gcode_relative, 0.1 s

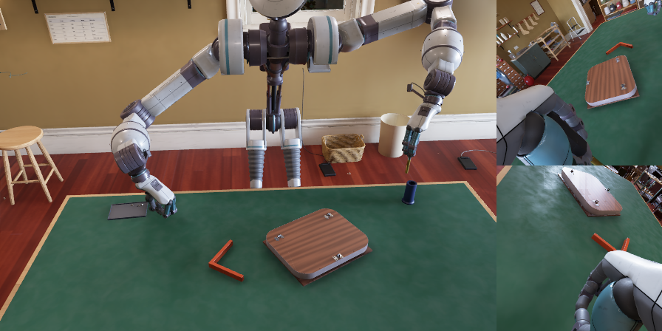R 586 -465 832, -9 -17 -98, 43 88 -19, 0, tips 24 50 133, 28 65 135, 9 54 84. L 475 469 1013, 3 -2 -100, -81 59 -4, 23, tips 21 -38 153, 33 -81 154, 9 -81 154. Base. Camera 1793 -144 1795, -85 0 -53, 2 100 -3

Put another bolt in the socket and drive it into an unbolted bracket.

T1 G91 G1 X3.7 Y11.4 Z16.1 A-2.6 B-3.4 C-0.2 S0.0
T2 G91 G1 X7.4 Y-19.5 Z6.9 A0.0 B0.0 C-1.1 S8.1
